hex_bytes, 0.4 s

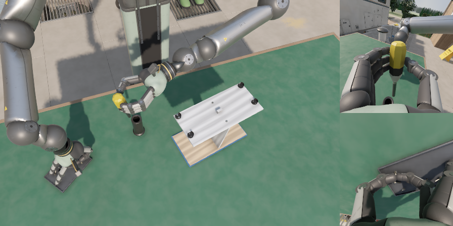R -315 868 277, 3 100 3, -79 4 -61, 0, tips 0 -8 129, 23 101 130, 0 5 131, -23 101 131. L -129 609 380, -80 14 -59, -60 -14 79, 27, tips 0 24 144, 23 -20 146, 0 -20 146, -23 -20 147. Base. Camera 1634, 2 87 49, 100 -2 0

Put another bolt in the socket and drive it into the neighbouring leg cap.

8027EB6ED800800800FFF8008008008007CC82D8008008008007D4827800800800800800800E76800800800800800800800800800800800800800800800
